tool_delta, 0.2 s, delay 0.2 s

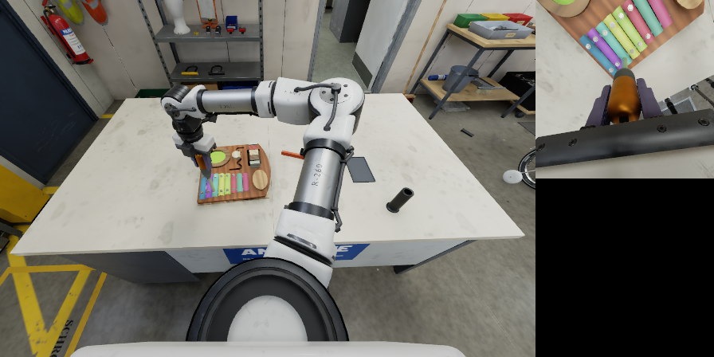R -214 489 442, 0 100 0, 94 0 -33, 34. Base. Head 0 52. Camera 683, 0 79 62, 100 0 0

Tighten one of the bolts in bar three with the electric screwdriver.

R501500500500500500466 B500500500 E500500
